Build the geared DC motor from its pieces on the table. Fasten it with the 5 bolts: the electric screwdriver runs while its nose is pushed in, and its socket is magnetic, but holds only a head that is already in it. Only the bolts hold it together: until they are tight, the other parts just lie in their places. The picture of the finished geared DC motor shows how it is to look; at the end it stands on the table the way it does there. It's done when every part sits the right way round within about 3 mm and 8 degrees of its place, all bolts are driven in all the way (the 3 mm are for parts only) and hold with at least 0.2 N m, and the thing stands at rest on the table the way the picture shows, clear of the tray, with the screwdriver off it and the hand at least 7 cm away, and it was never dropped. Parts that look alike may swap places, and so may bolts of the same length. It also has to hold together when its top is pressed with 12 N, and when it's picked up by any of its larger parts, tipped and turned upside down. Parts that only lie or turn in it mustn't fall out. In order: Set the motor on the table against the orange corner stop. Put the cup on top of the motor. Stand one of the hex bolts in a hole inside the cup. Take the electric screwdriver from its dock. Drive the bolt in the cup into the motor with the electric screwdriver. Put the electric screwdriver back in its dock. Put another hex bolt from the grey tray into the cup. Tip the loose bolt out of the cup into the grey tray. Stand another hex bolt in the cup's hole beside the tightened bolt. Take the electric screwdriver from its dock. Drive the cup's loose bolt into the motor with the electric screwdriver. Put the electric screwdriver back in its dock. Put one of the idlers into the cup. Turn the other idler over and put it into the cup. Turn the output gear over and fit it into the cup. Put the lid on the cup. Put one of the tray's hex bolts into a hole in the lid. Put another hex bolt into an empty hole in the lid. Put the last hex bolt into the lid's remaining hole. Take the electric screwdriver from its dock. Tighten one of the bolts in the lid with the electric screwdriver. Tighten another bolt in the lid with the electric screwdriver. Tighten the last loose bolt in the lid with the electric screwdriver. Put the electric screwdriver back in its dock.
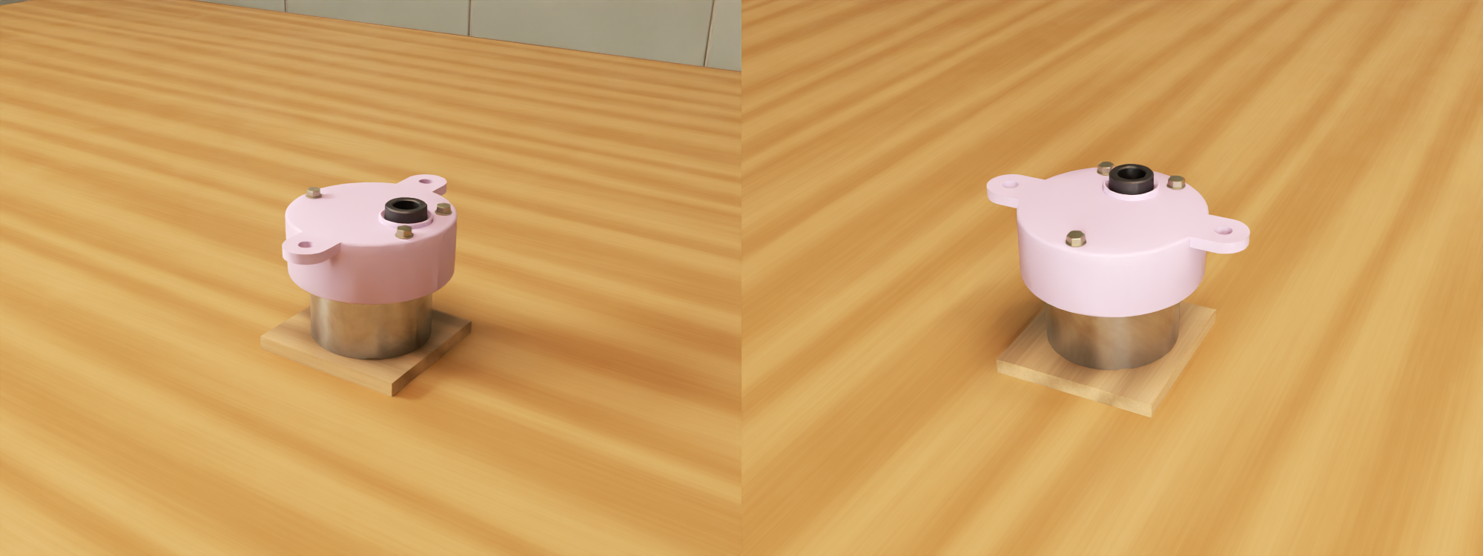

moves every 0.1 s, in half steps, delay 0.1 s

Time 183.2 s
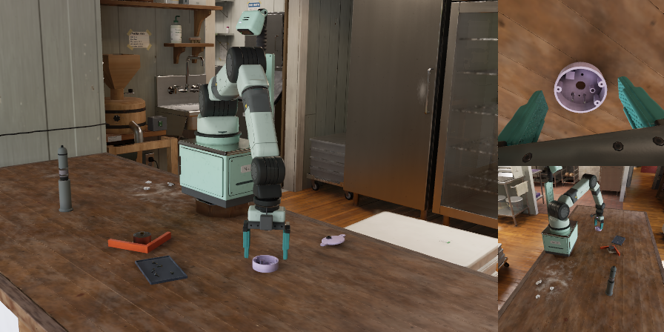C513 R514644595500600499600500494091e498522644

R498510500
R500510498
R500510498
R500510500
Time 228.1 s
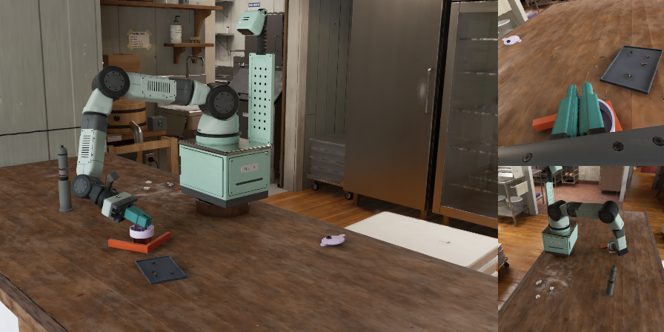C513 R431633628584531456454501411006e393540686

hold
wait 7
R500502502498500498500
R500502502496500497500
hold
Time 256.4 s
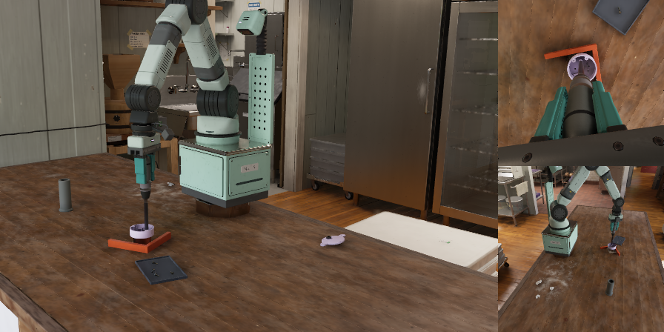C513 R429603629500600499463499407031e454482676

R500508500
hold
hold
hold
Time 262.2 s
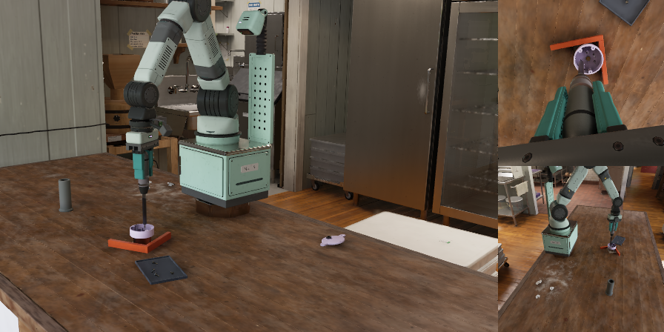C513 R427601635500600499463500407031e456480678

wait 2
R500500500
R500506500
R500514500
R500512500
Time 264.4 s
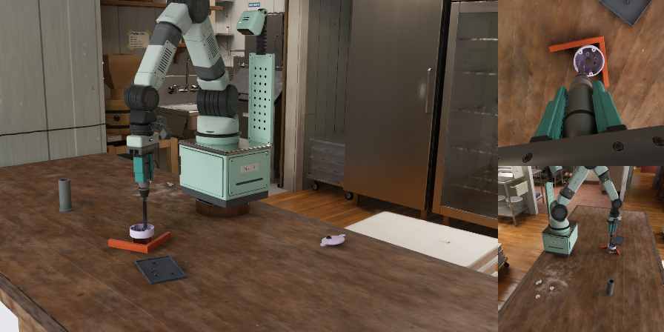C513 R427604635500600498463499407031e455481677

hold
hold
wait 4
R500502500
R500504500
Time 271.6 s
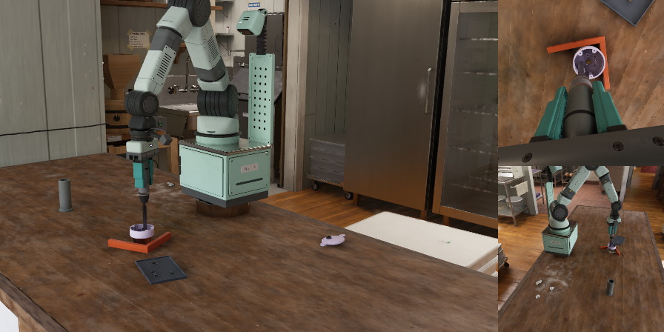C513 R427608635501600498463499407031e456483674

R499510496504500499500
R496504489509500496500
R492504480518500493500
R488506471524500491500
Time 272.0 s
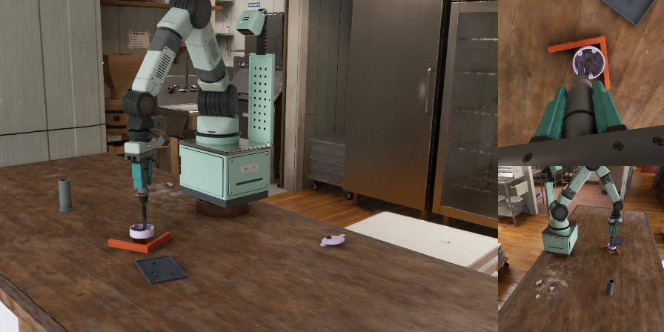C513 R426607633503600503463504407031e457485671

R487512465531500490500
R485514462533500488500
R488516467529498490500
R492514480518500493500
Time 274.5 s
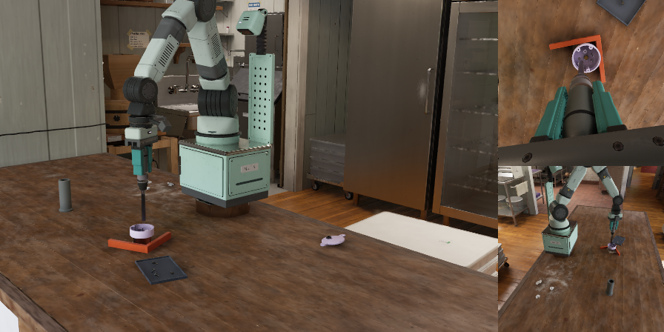C513 R426598634500600499463499407031e460479678

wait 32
R498498502
R495498503500502500500
R487496503500504500500
R466490507500508500500
R442484513500514500500
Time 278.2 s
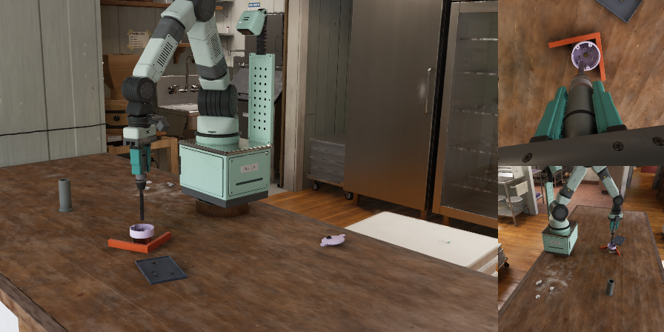C513 R425598635500600499461499408031e460479678

R422480523500520500500
R414478529500522500500
R406478538500522500500
R408478542500524500500
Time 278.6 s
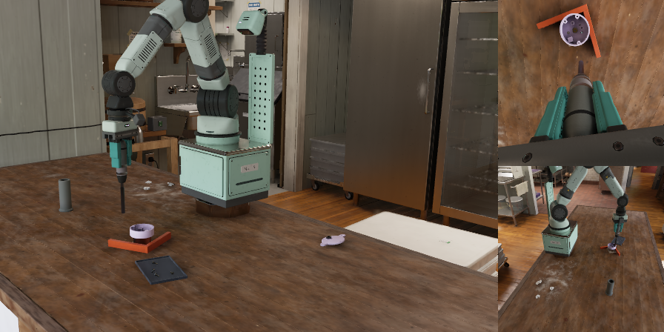C513 R408594640500600499448499414031e454480680

R412478549500524500500
R413476554500524502500
R417478557500524502500
R416480562500524500500
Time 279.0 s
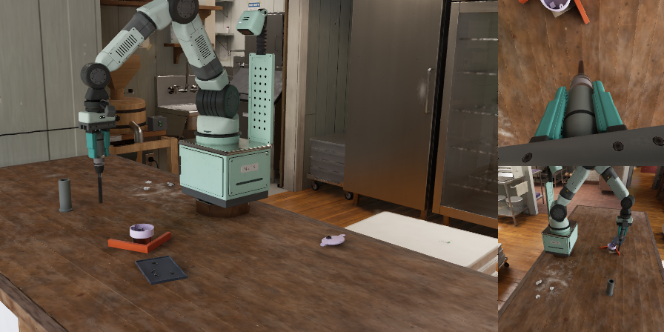C513 R390589650500600499434499425031e447480682

R422482564500524500500
R425480568500524500500
R430478571500526500500
R432476574500526500500
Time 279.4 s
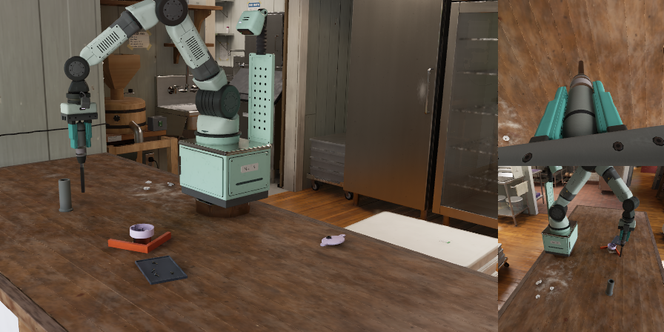C513 R375586663500600499423499436031e439482686

R433478576500524500500
R434482582502526500500
R440484586502526500500
R443484588500526500500
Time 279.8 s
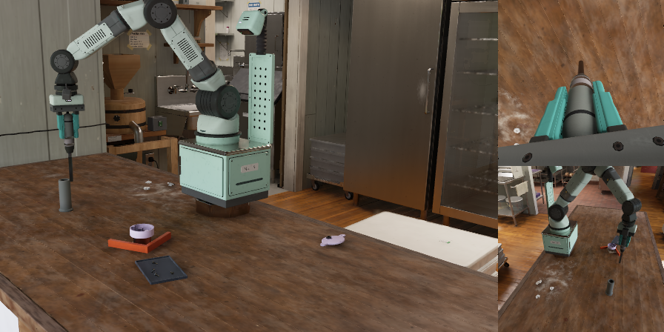C513 R361582679500600499413500451031e431483690

R448486594500526500500
R455492593500524500500
R458502594500524502500
R464520587500524500500
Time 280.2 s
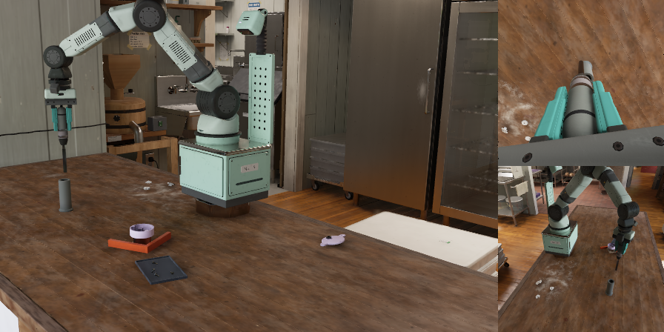C513 R349579701500600499404500471031e424486696

R478552559500518500500
R490584531502512500500
R498600510
R501600504500502500500
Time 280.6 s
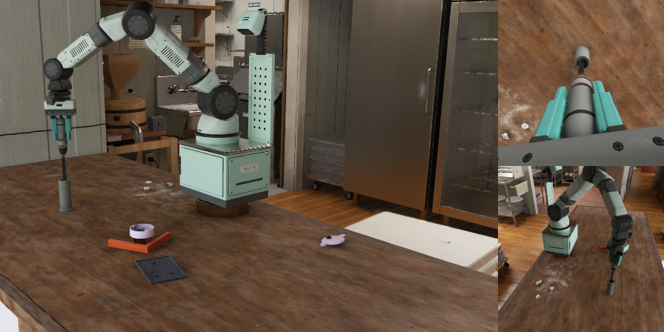C513 R345592712500600499402500482031e415492699

R502590500
R500570498
R500544500
R500520500
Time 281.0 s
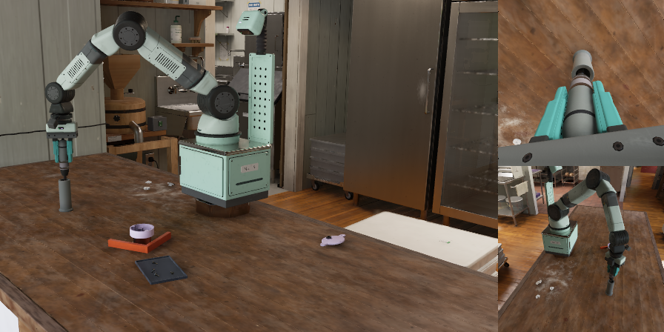C513 R345610712500600499402500483031e408500698

R500504500
hold
R500498500
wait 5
R498498500
R496498501
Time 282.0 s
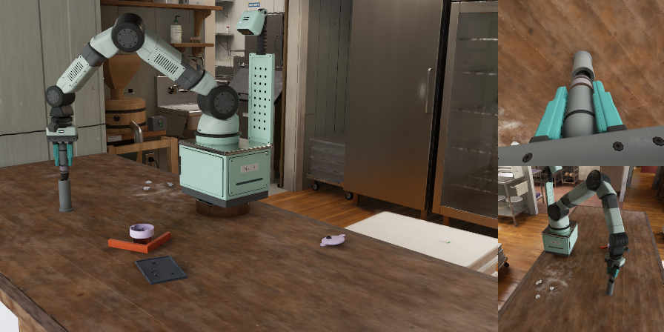C513 R345611712500600499402500482031e407501698

R496500501
R496498501502500500500
R498498500
hold
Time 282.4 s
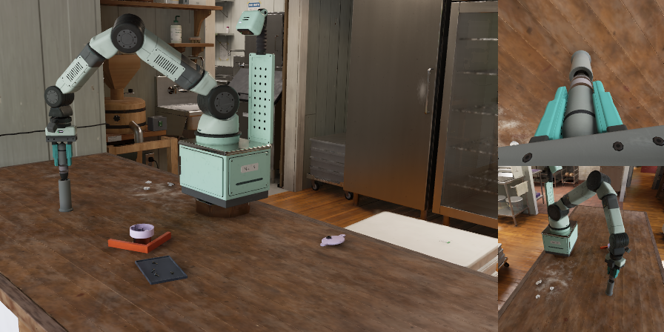C513 R344612712500600500402500482031e406502698

hold
hold
R500502500
R500512500
R500520502
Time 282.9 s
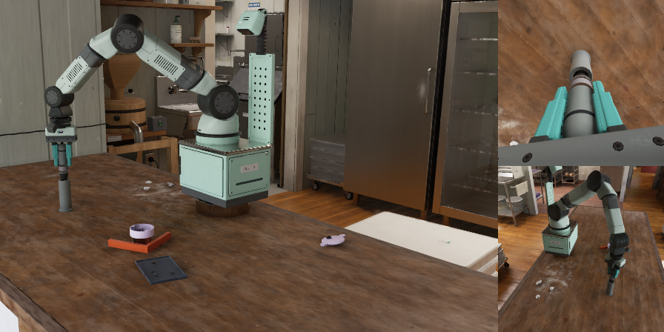C513 R344612712500600500402500482031e406502698

R500516502
hold
R500500502
hold
hold
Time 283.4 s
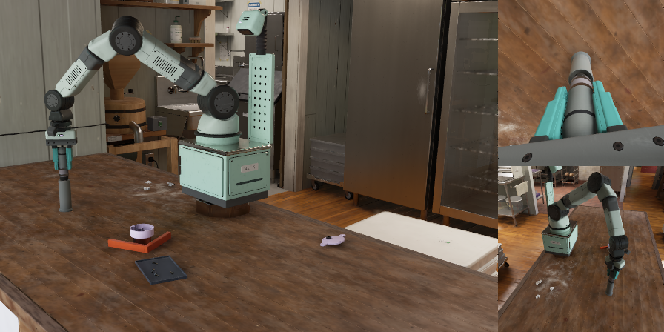C513 R344615712500600499402500482031e405503698

hold
R500502502502500500521
hold
hold
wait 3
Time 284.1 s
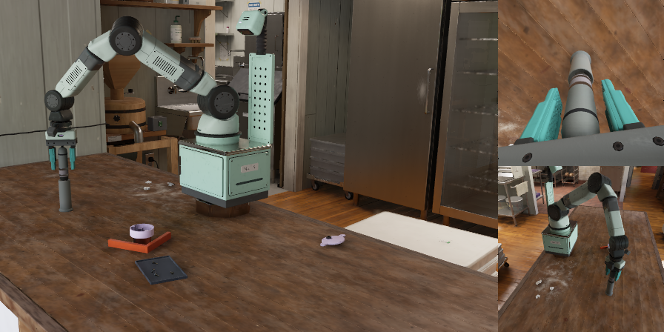C513 R344615712500600500402500482052e405504698

R500498500
R500496500
R498490500
R500476500
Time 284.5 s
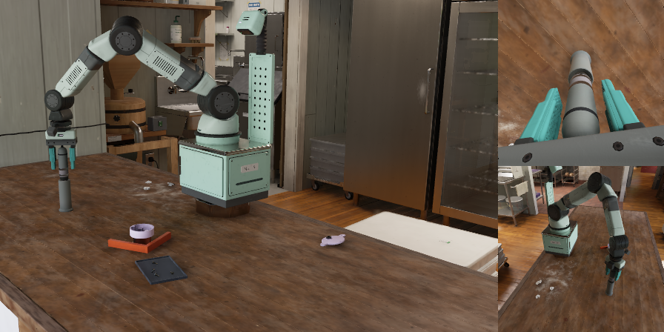C513 R344615712500600500402500482052e405503698

R500462500
R502450500
R500442498
R500438498
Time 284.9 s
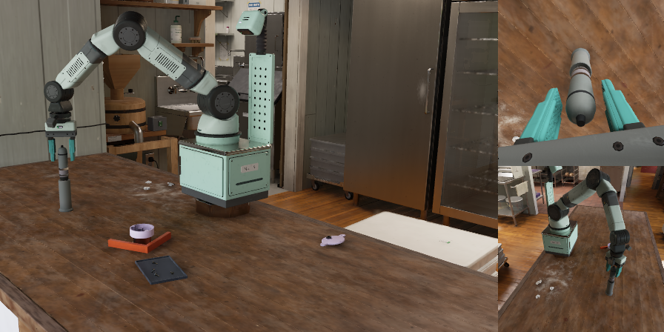C513 R344606712500600500402500483052e408500698

R500444500
R500450502
R500460502
R500470500
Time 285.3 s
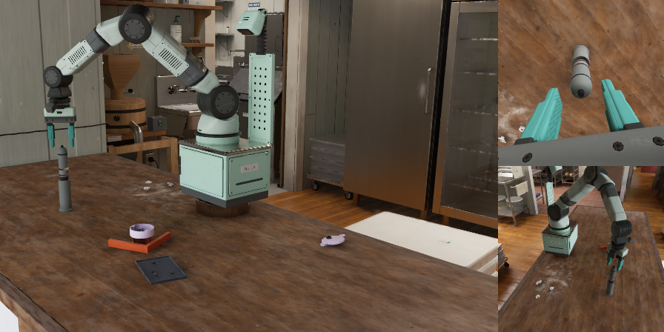C513 R344596712500600500402500482052e413494699

R500482498
R500490498
R500496500
hold
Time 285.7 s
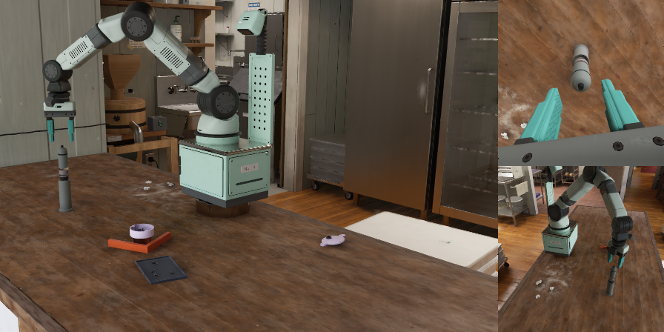C513 R344591712500600500402500482052e414492699

hold
R500500500
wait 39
R500498500500500500472
R500494498500498500500
R504490493500494500500
R515484477500486500500
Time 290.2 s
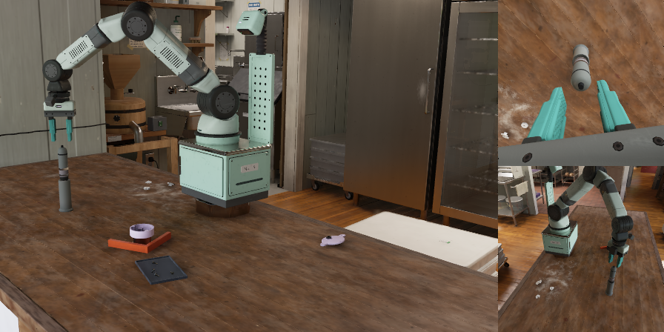C513 R344590712500600500402500482034e415492699

R531480459500478500500
R547482440500466500500
R557486430500458500500
R560490425500454500500
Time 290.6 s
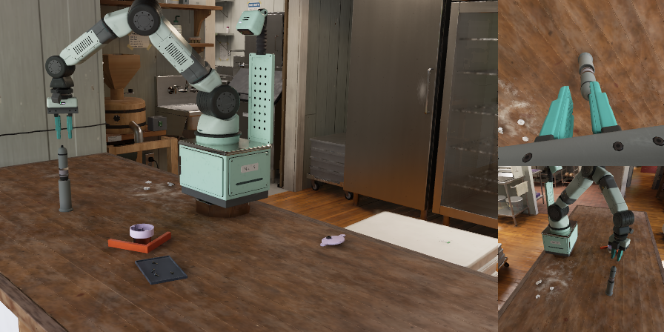C513 R348587706499600500404500470024e421488697

R560492425500450500500
R559496432500448498500
R558496434500448498500
R558498436500448500500
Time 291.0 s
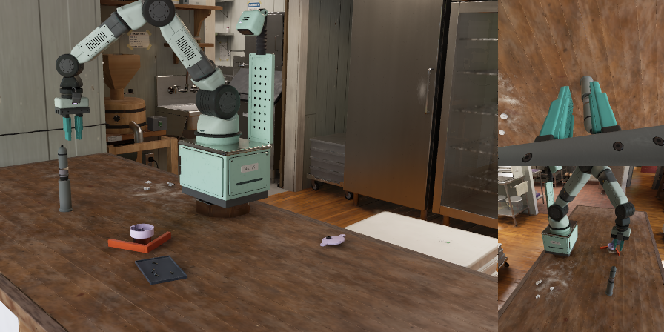C513 R361585690499600500421499439024e431482695

R556498436498448500500
R554498435498446500500
R554498435500444500500
R554500435500446500500
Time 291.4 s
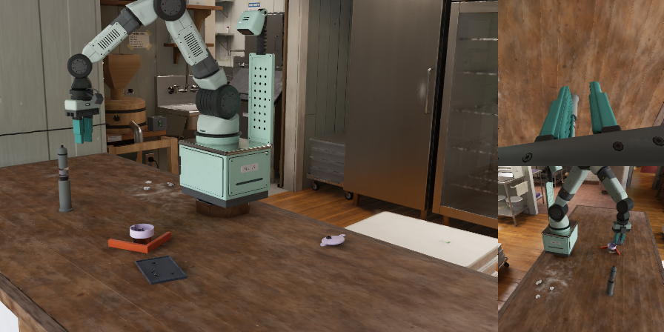C513 R374585675499600499454499411024e438478695

R555500432500444498500
R552502435500446498500
R553502431500444500500
R552502433500446500500
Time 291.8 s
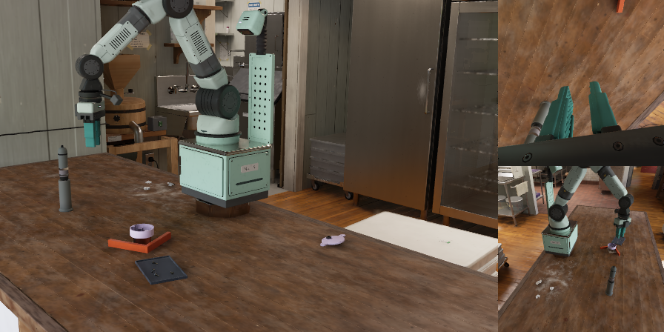C513 R385585661500600500492500400024e442477693

R550500433500446500500
R551498429500446500500
R549498428500448500500
R552500427500450500500
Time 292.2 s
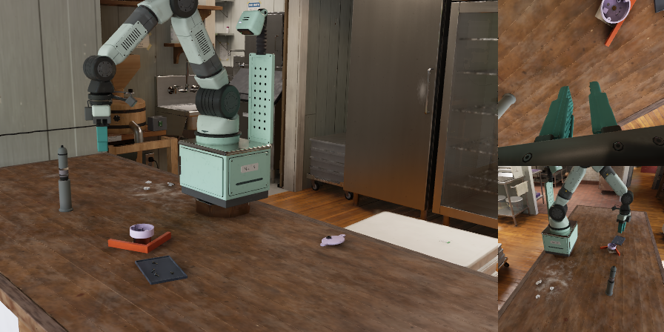C513 R396585647499600500532500405024e445477690

R554502423500450498500
R554502423498452498500
R556502424498454500500
R558506424500460500500
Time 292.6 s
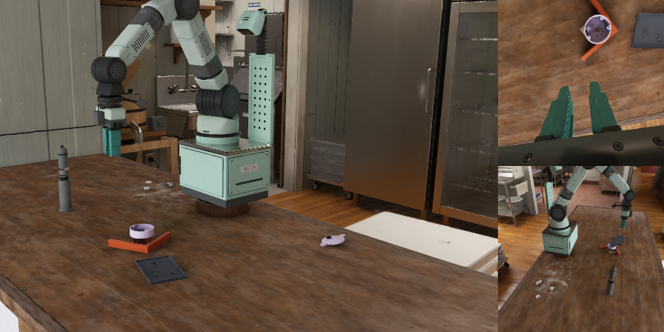C513 R406585633500600500561500420024e447479684

R561516421500466500500
R563526421500472500500
R565534419500478500500
R562544425500482500500
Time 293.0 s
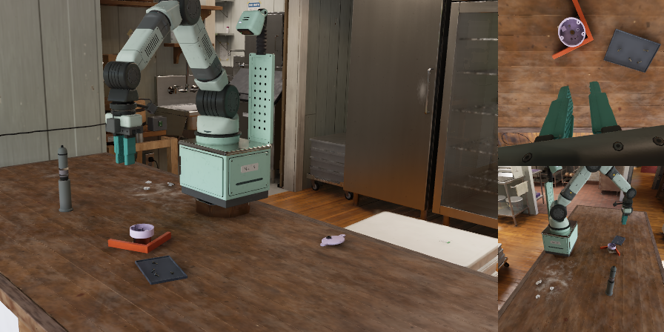C513 R420588614500600500582500442024e449484675

R557556430498482500500
R552568437498480500500
R544576444498480500500
R536584452500482500500
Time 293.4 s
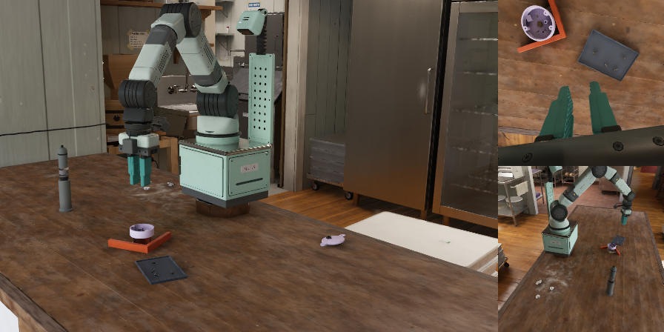C513 R431597601500600500588500453024e451494663

R533592460500482500500
R527598469498482500500
R521598476498482502500
R516600483500482500500
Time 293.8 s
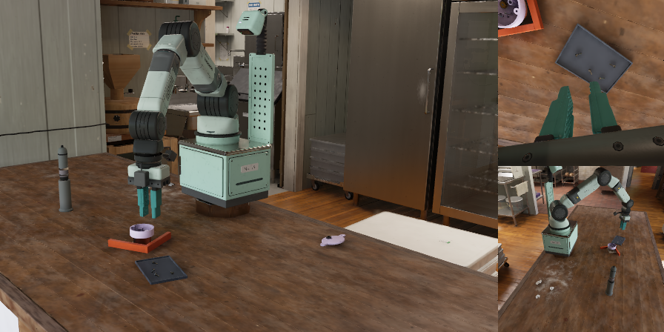C513 R439616591500600501594500465024e452507652

R513598488500482500500
R507588493498484500500
R509574498498486500500
R504554499498490500500
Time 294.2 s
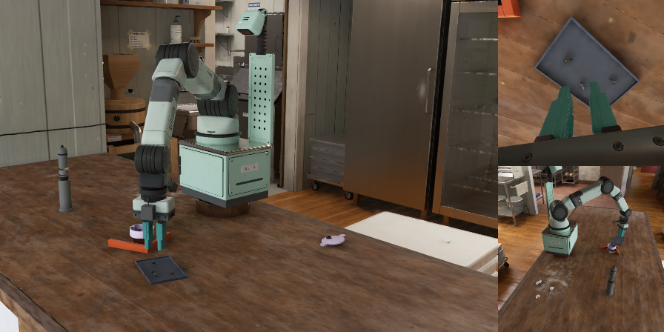C513 R442638588500600500598500479024e451522644

R502540500500494500500
R500522498
R500510500
hold
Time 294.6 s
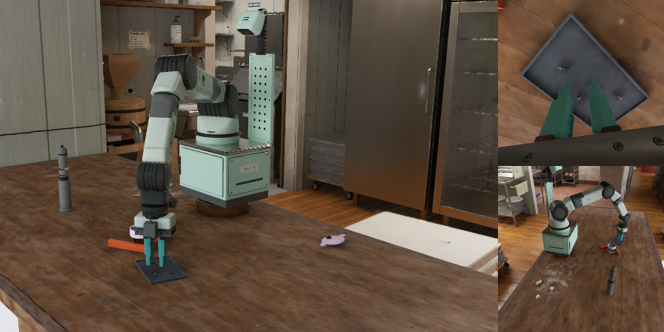C513 R443647588500600500599500484024e450528642

hold
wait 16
R500500500500500500495
R498502500
R496504499
